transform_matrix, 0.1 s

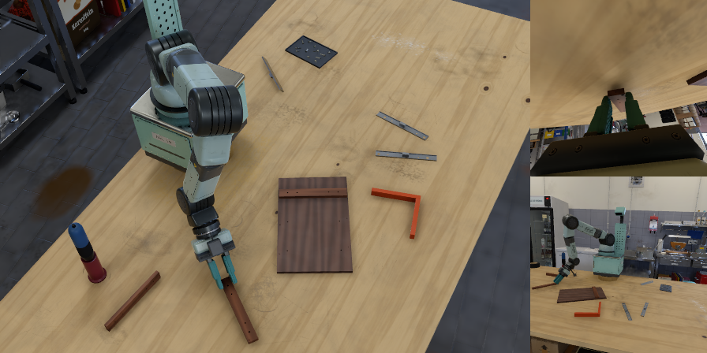R 317 -350 29, 57 -40 -72, 58 81 0, 25. Camera 917 -1001 1465, -37 53 -77, 86 51 -6
matrix: -0.583 0.580 0.569 0.317 0.418 0.815 -0.401 -0.350 -0.696 0.004 -0.718 0.029; gripper: 0.025

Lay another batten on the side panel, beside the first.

matrix: -0.624 0.576 0.528 0.318 0.441 0.817 -0.371 -0.346 -0.645 0.001 -0.764 0.056; gripper: 0.024
